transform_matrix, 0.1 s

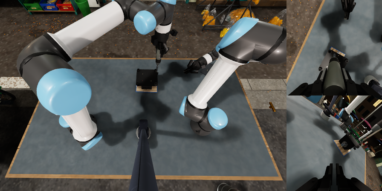R 478 -353 96, -37 83 -41, 52 55 65, 8. L 434 -94 335, 1 -3 -100, -88 -47 0, 36. Camera -99 1 842, 43 0 -90, 1 -100 0
right matrix: -0.769 0.522 -0.369 0.478 -0.027 0.550 0.835 -0.353 0.639 0.652 -0.409 0.096; gripper: 0.008
left matrix: 0.468 -0.884 0.008 0.434 -0.884 -0.468 -0.026 -0.094 0.027 0.005 -1.000 0.335; gripper: 0.036

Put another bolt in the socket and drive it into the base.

right matrix: -0.852 0.383 -0.357 0.478 -0.076 0.584 0.808 -0.365 0.518 0.716 -0.469 0.095; gripper: 0.009
left matrix: 0.468 -0.884 0.008 0.433 -0.883 -0.468 -0.022 -0.069 0.023 0.003 -1.000 0.336; gripper: 0.027
